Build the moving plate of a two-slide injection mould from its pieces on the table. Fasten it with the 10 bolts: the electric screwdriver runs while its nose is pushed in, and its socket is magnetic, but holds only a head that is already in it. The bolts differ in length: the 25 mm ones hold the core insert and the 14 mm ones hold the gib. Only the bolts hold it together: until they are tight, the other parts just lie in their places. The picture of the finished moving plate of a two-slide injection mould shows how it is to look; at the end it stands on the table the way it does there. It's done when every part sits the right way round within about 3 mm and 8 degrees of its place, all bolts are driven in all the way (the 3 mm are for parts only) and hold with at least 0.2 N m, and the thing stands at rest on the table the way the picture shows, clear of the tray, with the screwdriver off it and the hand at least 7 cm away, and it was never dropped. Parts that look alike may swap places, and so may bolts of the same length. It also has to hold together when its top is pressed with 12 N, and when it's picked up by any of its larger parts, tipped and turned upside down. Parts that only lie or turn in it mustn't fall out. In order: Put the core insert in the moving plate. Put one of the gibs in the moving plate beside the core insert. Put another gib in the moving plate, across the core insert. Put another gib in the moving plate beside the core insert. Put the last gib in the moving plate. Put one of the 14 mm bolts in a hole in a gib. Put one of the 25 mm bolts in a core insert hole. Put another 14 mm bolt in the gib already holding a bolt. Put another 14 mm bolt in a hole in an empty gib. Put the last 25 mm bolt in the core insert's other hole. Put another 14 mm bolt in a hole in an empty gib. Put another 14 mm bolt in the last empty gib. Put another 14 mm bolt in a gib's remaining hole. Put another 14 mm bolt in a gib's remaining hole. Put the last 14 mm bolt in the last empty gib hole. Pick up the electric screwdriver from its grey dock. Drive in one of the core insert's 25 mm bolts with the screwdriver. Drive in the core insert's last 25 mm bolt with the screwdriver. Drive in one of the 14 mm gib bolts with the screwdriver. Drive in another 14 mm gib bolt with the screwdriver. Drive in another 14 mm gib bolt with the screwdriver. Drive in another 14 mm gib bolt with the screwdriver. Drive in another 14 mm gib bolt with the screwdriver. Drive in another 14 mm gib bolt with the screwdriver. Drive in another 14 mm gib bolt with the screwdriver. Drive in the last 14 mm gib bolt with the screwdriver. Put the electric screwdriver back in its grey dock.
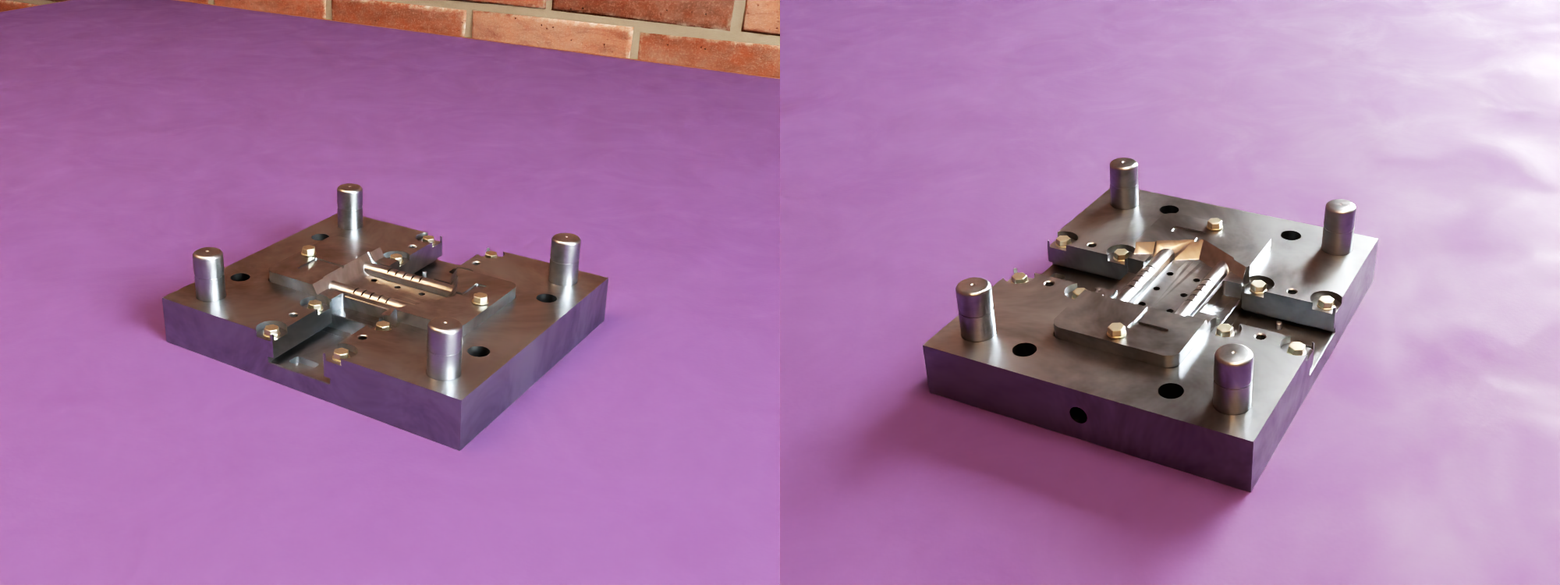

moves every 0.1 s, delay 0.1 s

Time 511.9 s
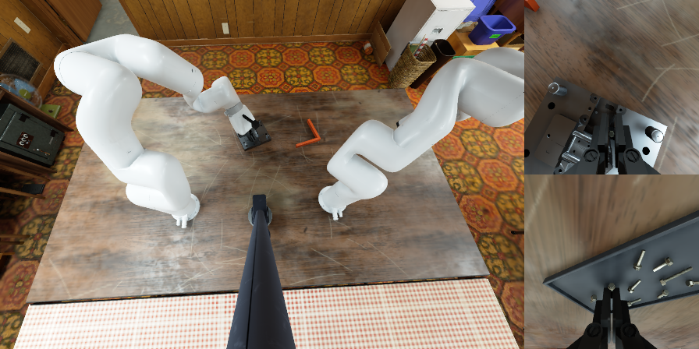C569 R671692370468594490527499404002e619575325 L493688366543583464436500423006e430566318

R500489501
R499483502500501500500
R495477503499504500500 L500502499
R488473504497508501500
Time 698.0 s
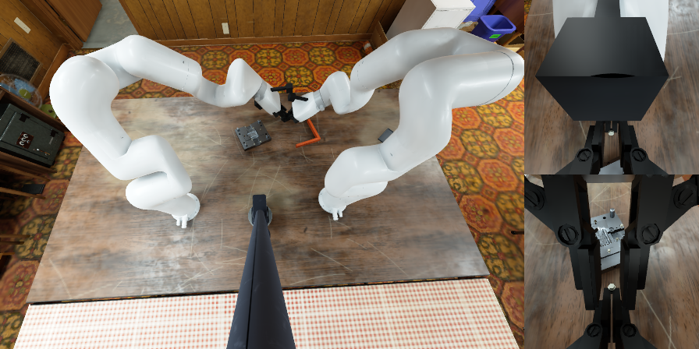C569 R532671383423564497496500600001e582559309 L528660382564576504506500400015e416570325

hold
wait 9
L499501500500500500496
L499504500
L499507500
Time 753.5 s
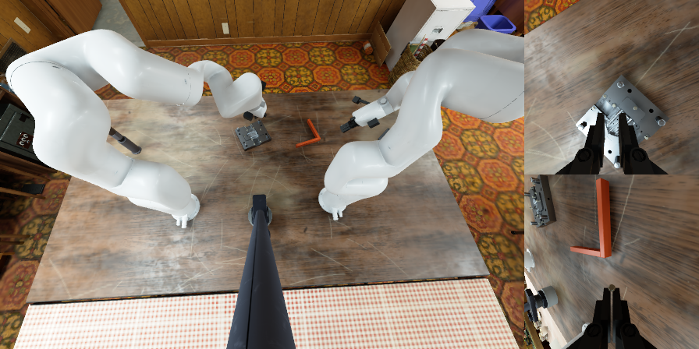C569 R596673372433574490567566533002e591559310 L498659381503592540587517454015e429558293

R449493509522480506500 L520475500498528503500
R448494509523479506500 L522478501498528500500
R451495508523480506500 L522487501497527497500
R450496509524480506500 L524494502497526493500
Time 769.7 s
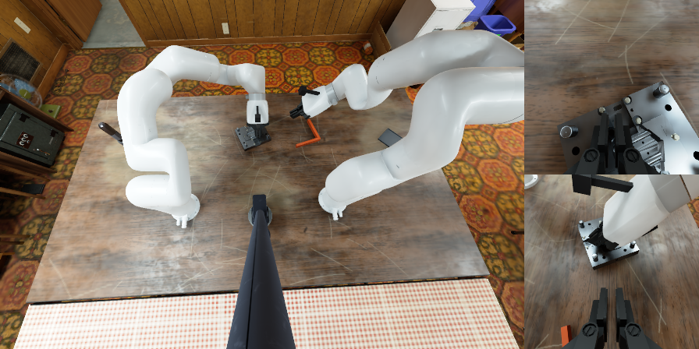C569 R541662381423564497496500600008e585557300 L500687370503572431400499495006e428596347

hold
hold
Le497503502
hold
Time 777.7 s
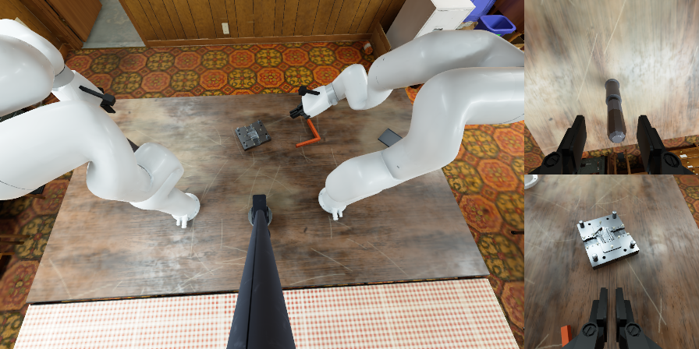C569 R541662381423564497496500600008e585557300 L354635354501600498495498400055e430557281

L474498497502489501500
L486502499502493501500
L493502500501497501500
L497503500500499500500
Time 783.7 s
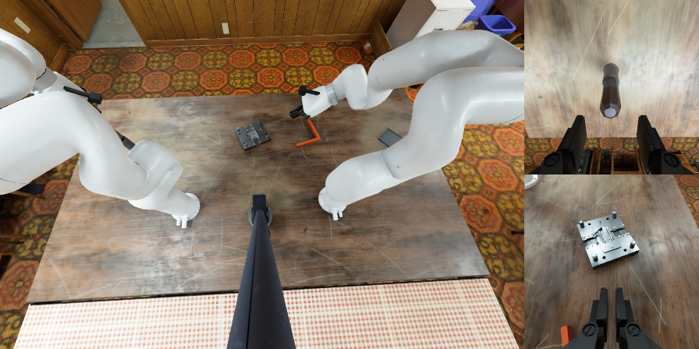C569 R541662381423564497496500600008e585557300 L346636353500600500503500400055e426557283

L498512500500513500500
L499517500500516500500
L498519500500516500500
L498518501500513500500
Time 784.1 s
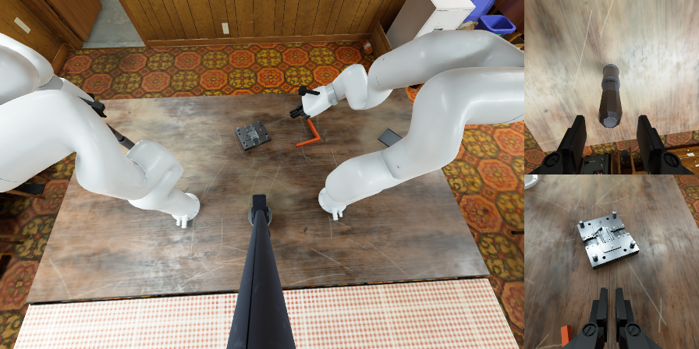C569 R541662381423564497496500600008e585557300 L346642354500600500481500402055e424557284

L498519500500510500500
L499518500
L500515500501502501500
L501513500
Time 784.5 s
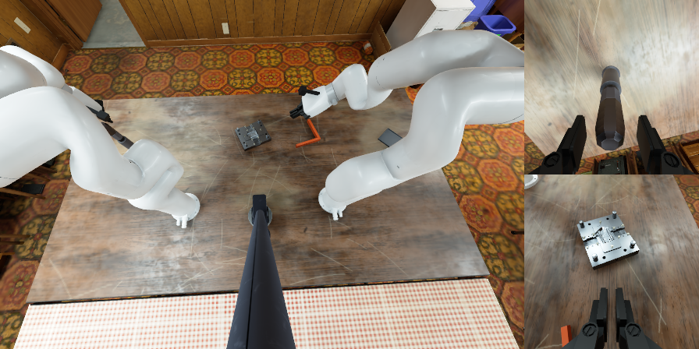C569 R541662381423564497496500600008e585557300 L345650354500600500472501404055e421556285

L500512500500500500500
L500509500
L501508500
L500504500
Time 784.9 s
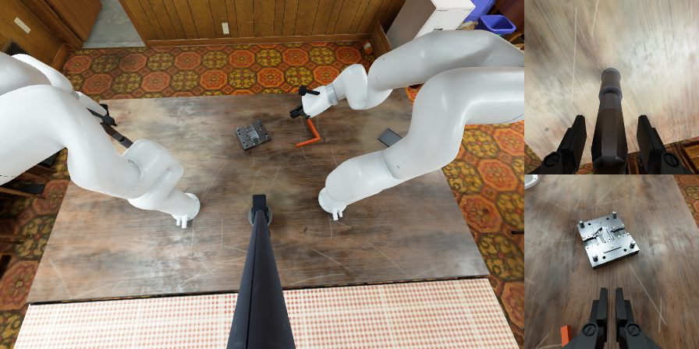C569 R541662381423564497496500600008e585557300 L345654354500600500472501404055e420557286

L500503500
hold
hold
L500500500500500500460
L500500500500500500460
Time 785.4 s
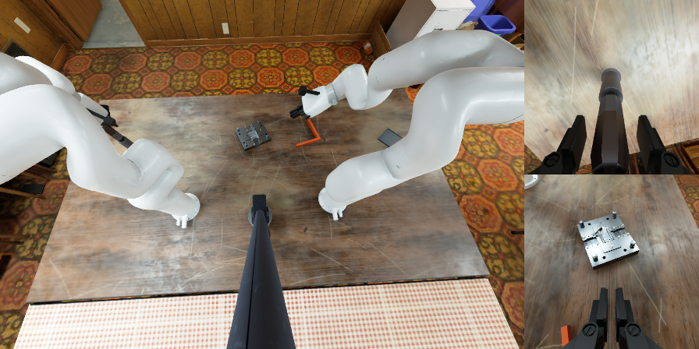C569 R541662381423564497496500600008e585557300 L345655354500600500472501404055e419557286

L500500500500500500460
hold
L500500500500500500460
L500500500500500500462
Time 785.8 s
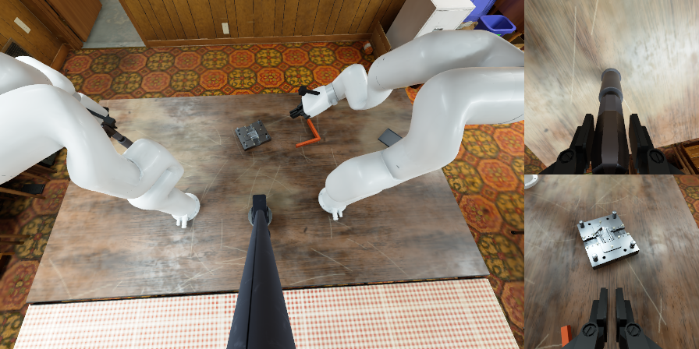C569 R541662381423564497496500600008e585557300 L345655354500600501472501404030e419557286

hold
hold
hold
hold
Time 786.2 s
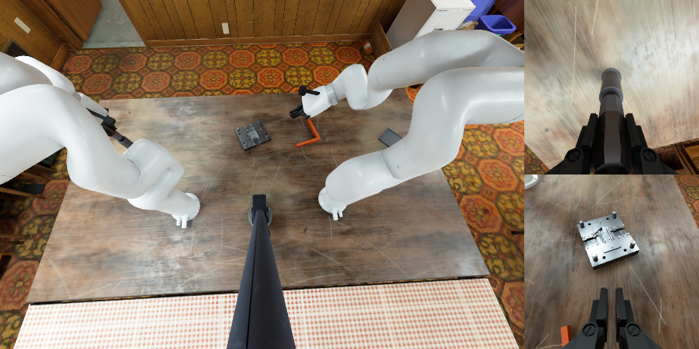C569 R541662381423564497496500600008e585557300 L345655354500600501472501404029e419557286

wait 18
L500498499
L500494499
L500488500
L500483501
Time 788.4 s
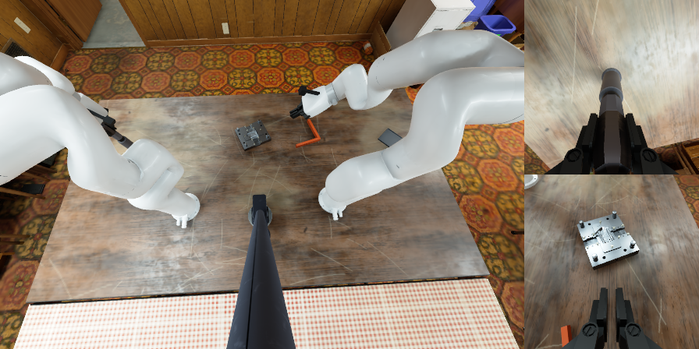C569 R541662381423564497496500600008e585557300 L346654353501600501472501404029e420557285

L500475502e510500499
L501469501
L501463501
L502461500
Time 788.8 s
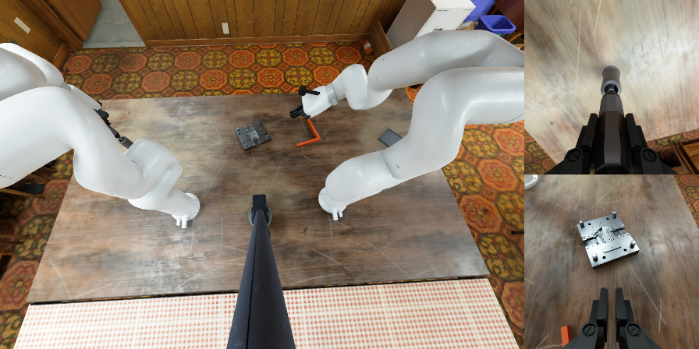C569 R541662381423564497496500600008e585557300 L346643354500600500472501404029e425557284

L502458500
L502456501
L507462502500501500500
L515470503500502500500
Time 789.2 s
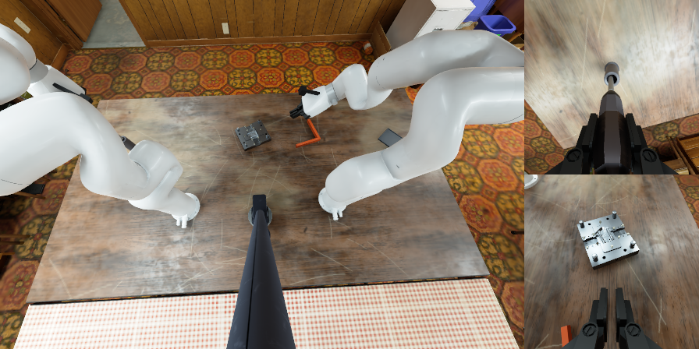C569 R541662381423564497496500600008e585557300 L347628354500600501472501404029e427557283

L524478505500502500500
L532486508500503500500
L542494512500504500500e520504492
L547501513499505500500
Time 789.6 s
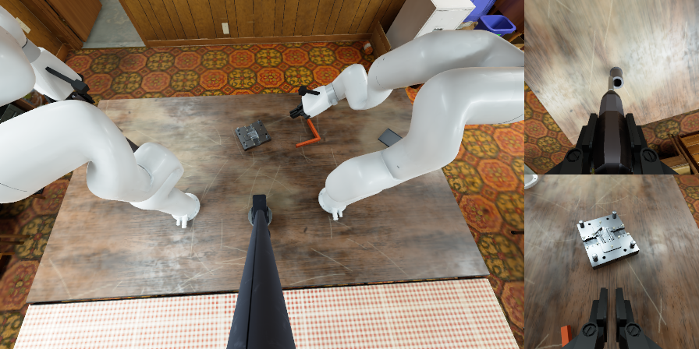C569 R541662381423564497496500600008e585557300 L359618357500600501468501405029e434558279

L549505515500505500500
L549506518500505499500
L549507520500505499500e511504494
L549507520500505500500
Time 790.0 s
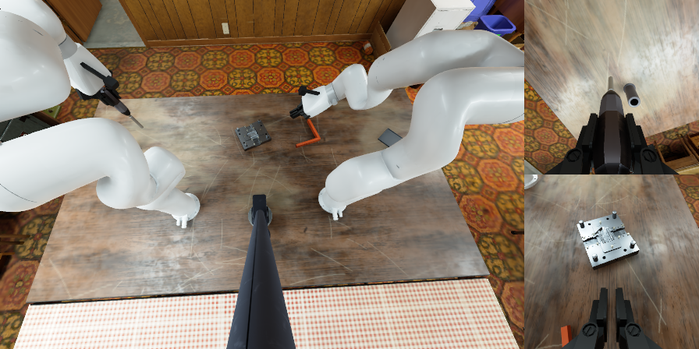C569 R541662381423564497496500600008e585557300 L380620364500600500461500408029e441560275

L549506522500505500500
L550506522500505500500
L550507521500505500500e501500500
L550506520501505500500
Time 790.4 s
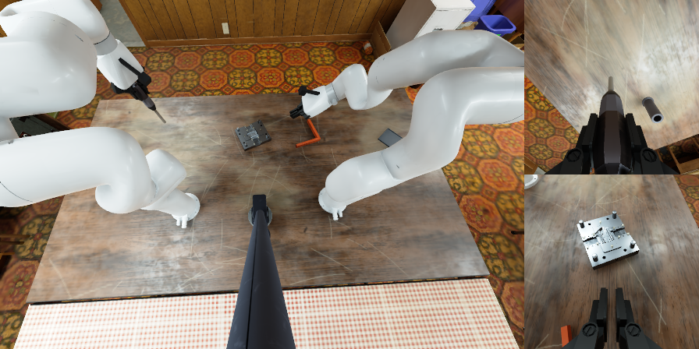C569 R541662381423564497496500600008e585557300 L401623373500600500454500411029e442560274

L549507517500505499500
L549507513500505499500e501500501
L550508507500506500500
L550506502501506500500
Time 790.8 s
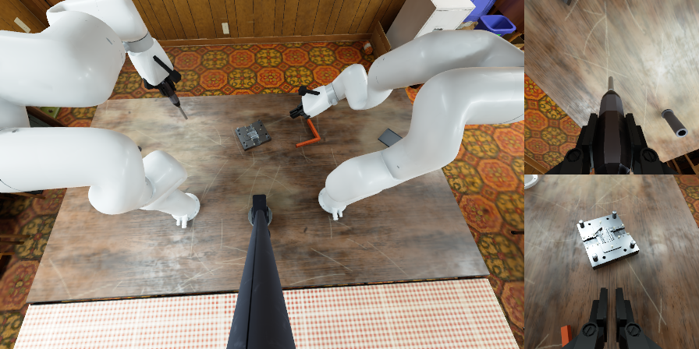C569 R541662381423564497496500600008e585557300 L422627379500600500448500415029e442560274

L551507495500506500500
L551507491500507500500e508504489
L553507489500507500500
L551506490500506500500
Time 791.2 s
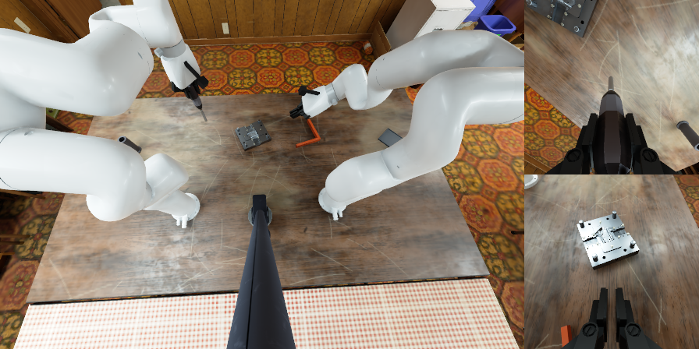C569 R541662381423564497496500600008e585557300 L445630377500600500439500420029e444562270

L552507490500506499500e504502494
L553508490500507499500
L550508491500506500500
L544509492500505500500e501500502
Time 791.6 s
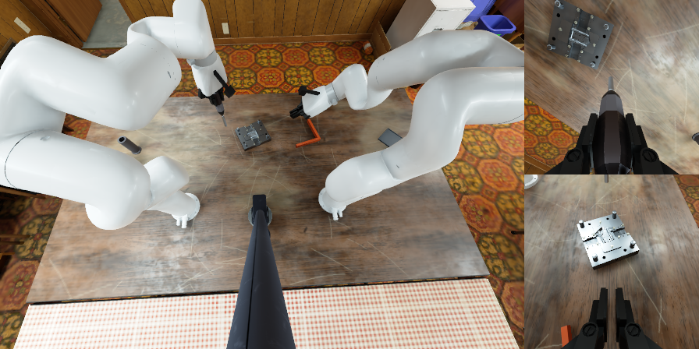C569 R541662381423564497496500600008e585557300 L467634373500600500432500426029e445562269

L537510492500505499500
L528512494500504499500
L515512497
L508511499501501500500
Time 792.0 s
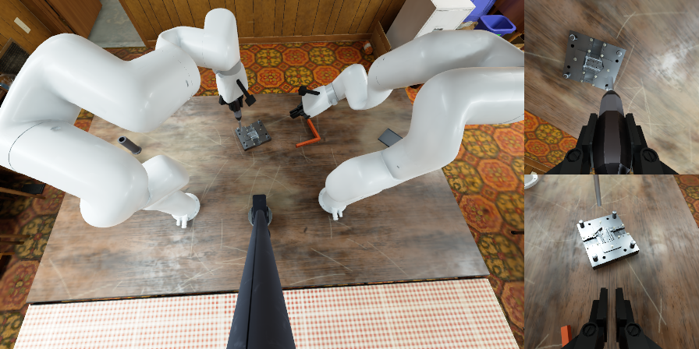C569 R541662381423564497496500600008e585557300 L480638370500600500428500430029e445562270

L502510500
L500507500
L499504501
L500502501
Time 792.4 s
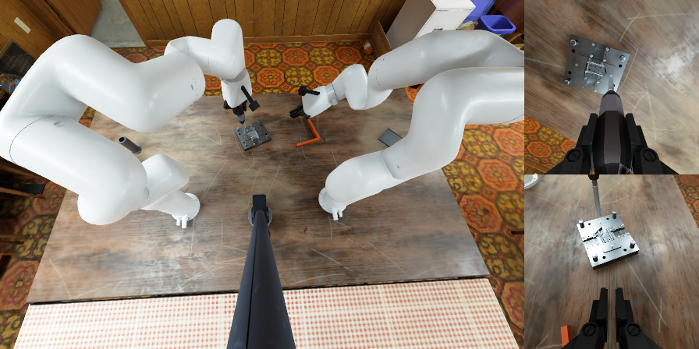C569 R541662381423564497496500600008e585557300 L482643370500600501428501431029e445562271

hold
hold
hold
hold
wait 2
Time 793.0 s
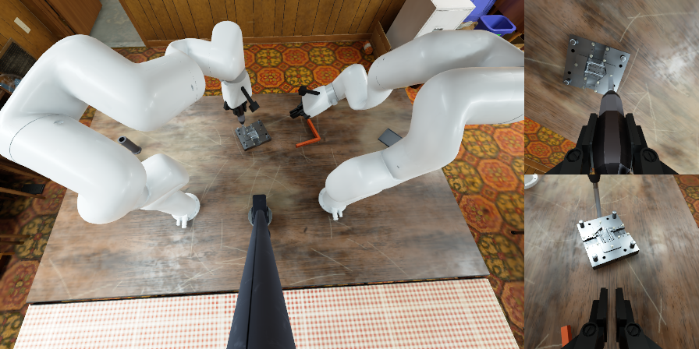C569 R541662381423564497496500600008e585557300 L482643370500600501428501431029e445562271

hold
hold
hold
hold
hold
hold
hold
hold
hold
hold
hold
hold
L501499500
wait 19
L500500500
L500502501
L499505501
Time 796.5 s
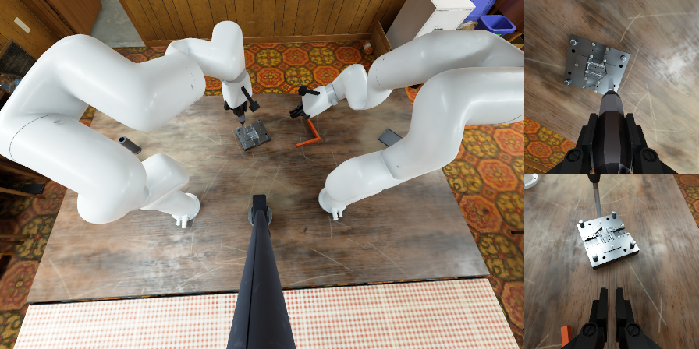C569 R541662381423564497496500600008e585557300 L482643370500600501428501431029e445561272

L499508500e502500502
L500508500
L500506500
L499503500
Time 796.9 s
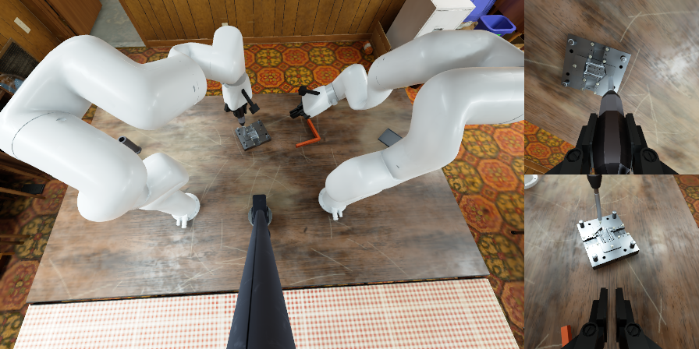C569 R541662381423564497496500600008e585557300 L482647370500600501427501431029e445561272

L499502499
L500502500
L499503500
L499504499
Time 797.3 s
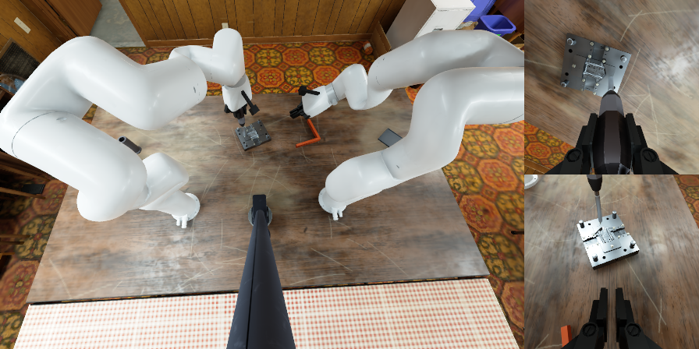C569 R541662381423564497496500600008e585557300 L482647370501600501428501431029e445561273

L499505498
L500506498
L500507498
L499507498
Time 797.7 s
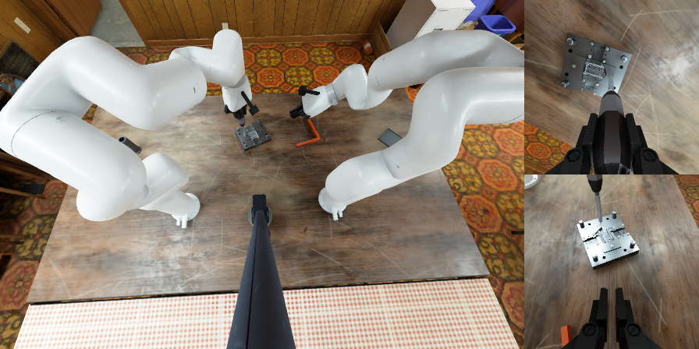C569 R541662381423564497496500600008e585557300 L482648370501600501427501431029e444561273

hold
L498506499
L499507499
hold
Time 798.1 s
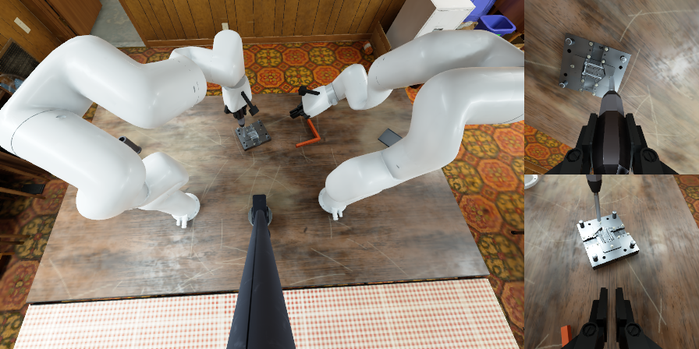C569 R541662381423564497496500600008e585557300 L482648371499600502428501431029e445561272

L499508497
hold
L497508496
hold
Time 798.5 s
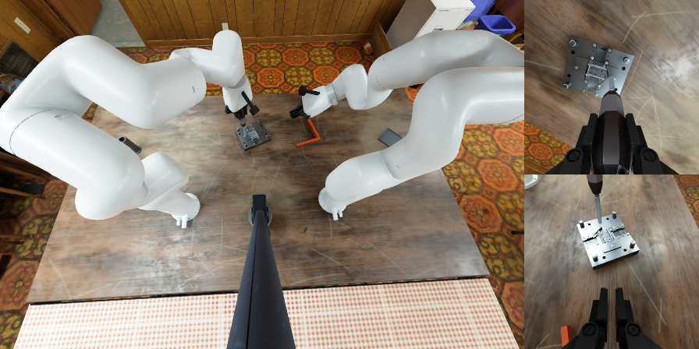C569 R541662381423564497496500600008e585557300 L482648371502600500428502431029e444561273

hold
L499508497
L498508498
hold
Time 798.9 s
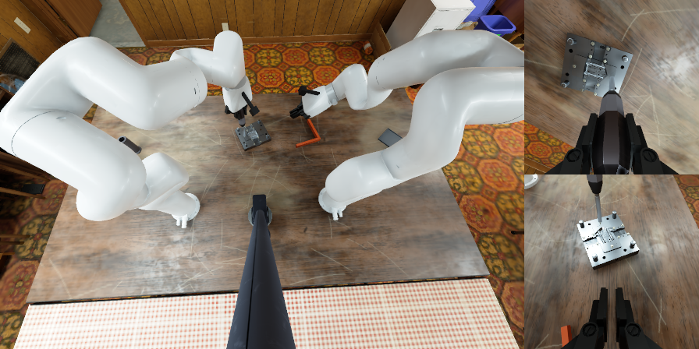C569 R541662381423564497496500600008e585557300 L482649371501600501428502431029e445561273

hold
hold
hold
hold
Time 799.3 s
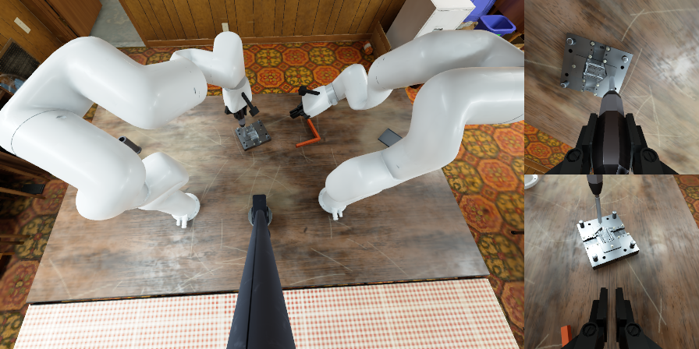C569 R541662381423564497496500600008e585557300 L482649371501600501428502431029e445561273

hold
L499506497
hold
hold
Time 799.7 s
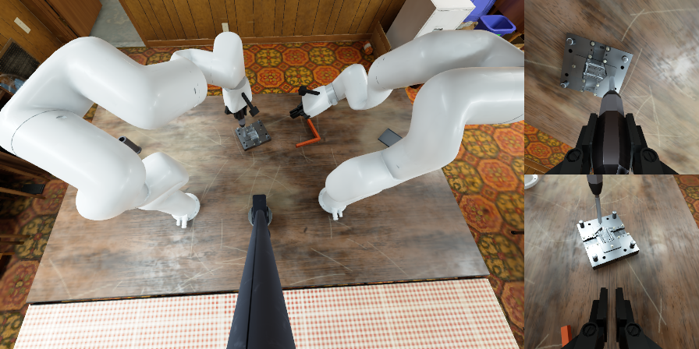C569 R541662381423564497496500600008e585557300 L482649370501600502428502431029e445561273

L498506498
hold
hold
hold
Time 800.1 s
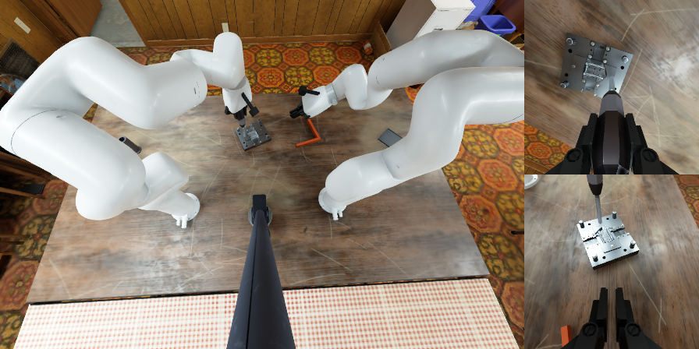C569 R541662381423564497496500600008e585557300 L482649371501600501428502431029e444561273

hold
hold
hold
L499506497
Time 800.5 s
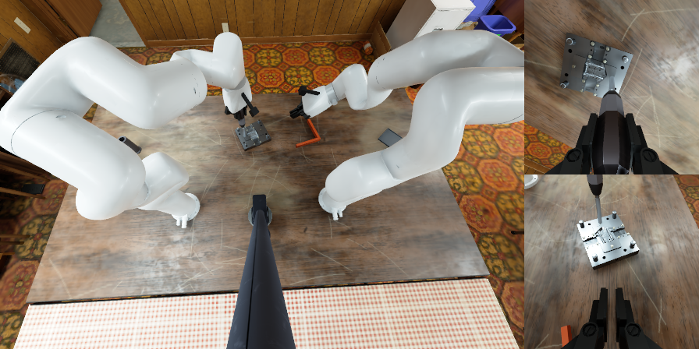C569 R541662381423564497496500600008e585557300 L482650371501600501428502431029e444561273

hold
hold
hold
L499506498
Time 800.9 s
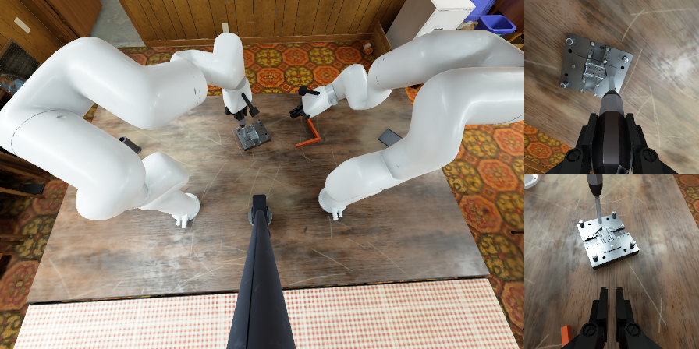C569 R541662381423564497496500600008e585557300 L482650370501600502428502431029e445561273

hold
hold
hold
hold
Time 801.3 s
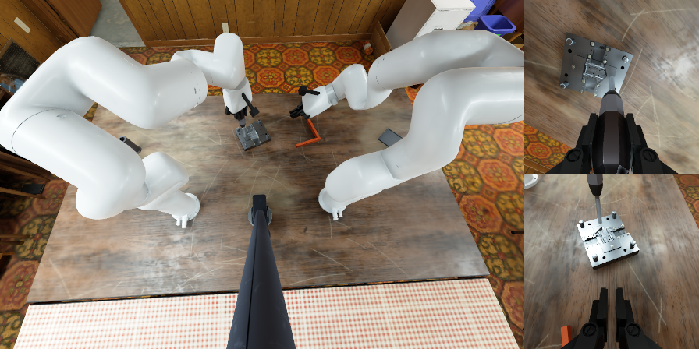C569 R541662381423564497496500600008e585557300 L482650371501600501428502431029e444561273

L499506498
hold
hold
L498506497
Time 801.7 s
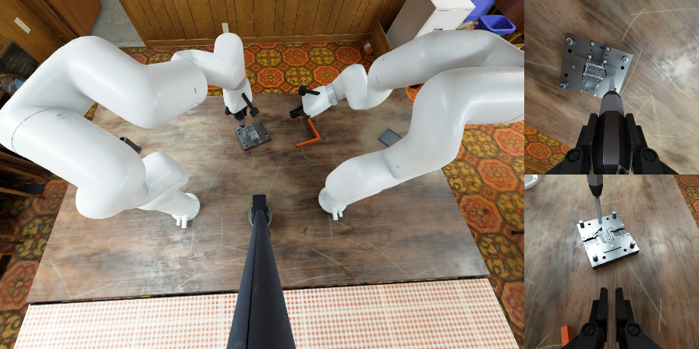C569 R541662381423564497496500600008e585557300 L482650371501600501428501431029e444561274

hold
hold
L499506498
hold
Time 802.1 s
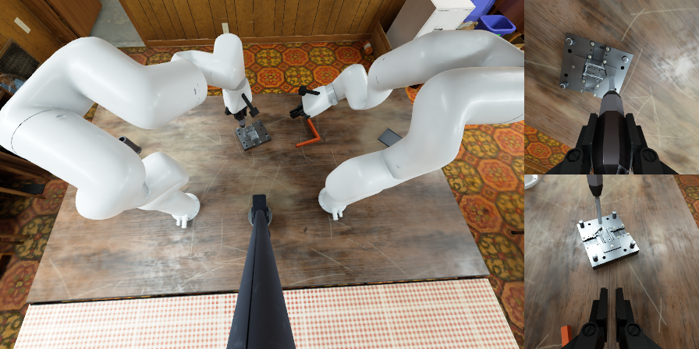C569 R541662381423564497496500600008e585557300 L482650370501600502428502431029e444561273

hold
hold
hold
hold
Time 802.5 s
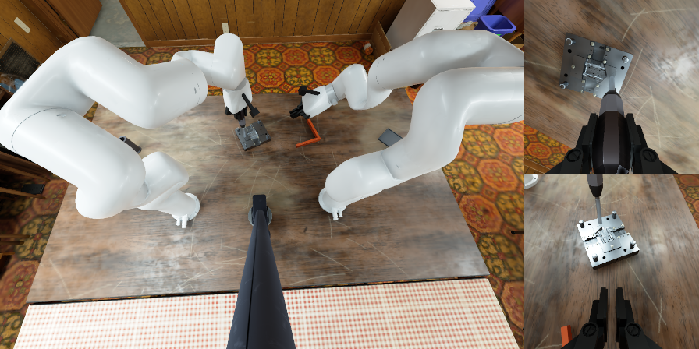C569 R541662381423564497496500600008e585557300 L482650371501600501428502431029e444561273

hold
L498506497
hold
hold
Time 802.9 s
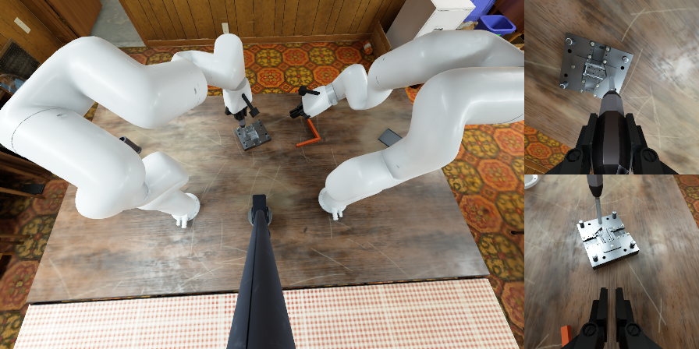C569 R541662381423564497496500600008e585557300 L482650370501600502428502431029e444561273

hold
hold
hold
hold
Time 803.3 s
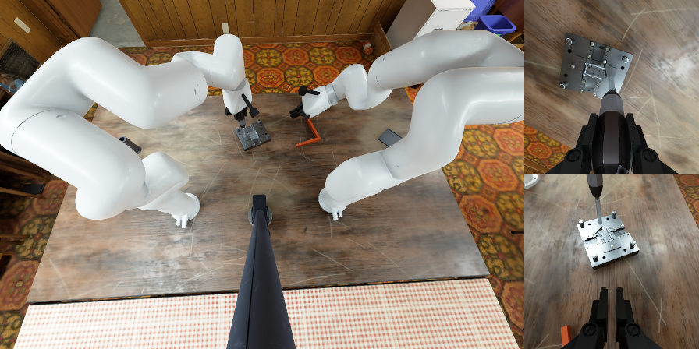C569 R541662381423564497496500600008e585557300 L482651370501600502428502431029e444561273

hold
hold
hold
hold
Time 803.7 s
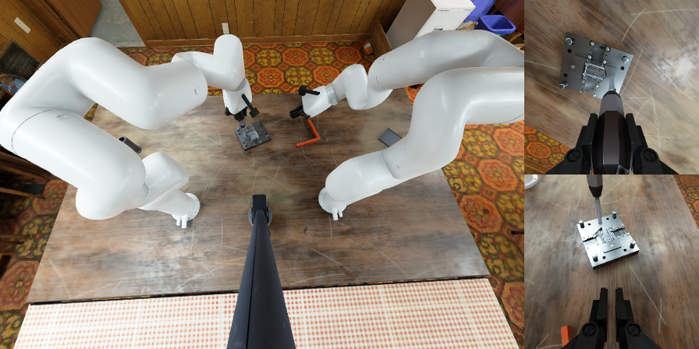C569 R541662381423564497496500600008e585557300 L482651370501600502428502431029e444561273

hold
hold
L499505498
hold
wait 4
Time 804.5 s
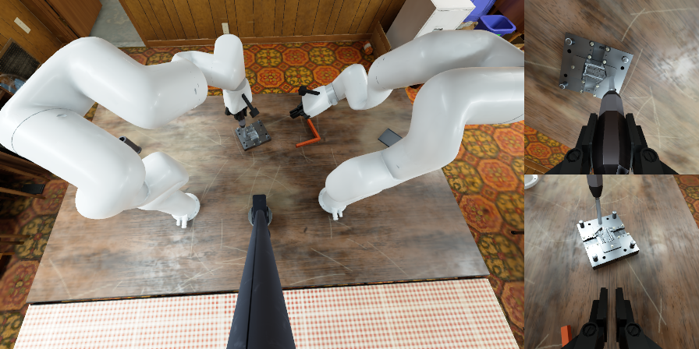C569 R541662381423564497496500600008e585557300 L482651370501600501428502431029e444561273

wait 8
L499504498
L499501498e503501500
L500499499
L500497499
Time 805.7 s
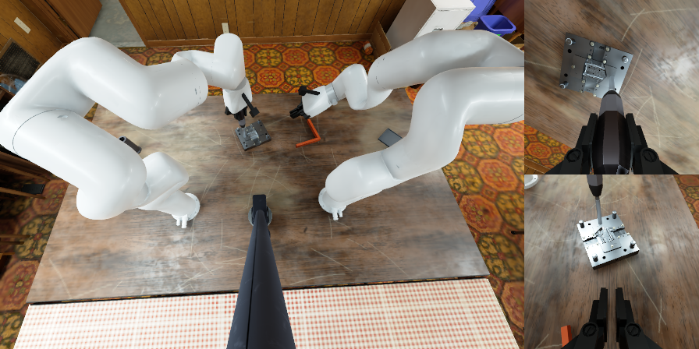C569 R541662381423564497496500600008e585557300 L482650370501600501428501431029e445561273

L500494500
L501491501
L502487501
L504491502
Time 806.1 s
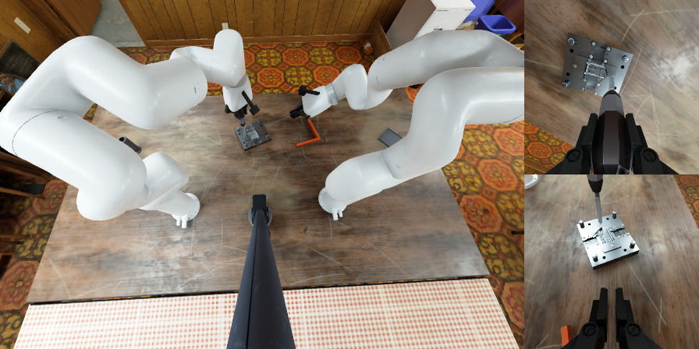C569 R541662381423564497496500600008e585557300 L482647370501600501428501431029e445561273

L510493505
L515496507e500498515
L520498510
L521499511
